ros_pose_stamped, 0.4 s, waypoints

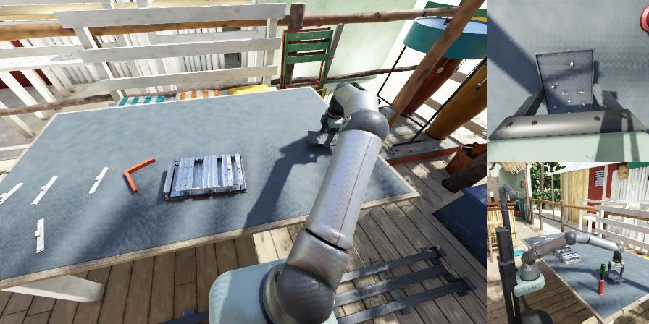R 600 -394 56, 0 1 -100, -95 31 0, 96. Base. Camera 10 133 630, 66 -14 -74, -20 -98 0
pose: {position: {x: 0.5995, y: -0.3944, z: 0.0562}, orientation: {x: -0.586, y: 0.810, z: 0.002, w: 0.003}}
gripper: {position: 0.0959}
base: {forward: 0.0000, left: 0.0000, turn_left: 0.000}

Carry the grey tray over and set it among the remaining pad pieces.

pose: {position: {x: 0.5787, y: -0.2506, z: 0.1004}, orientation: {x: -0.507, y: 0.862, z: -0.001, w: 0.004}}
gripper: {position: 0.0898}
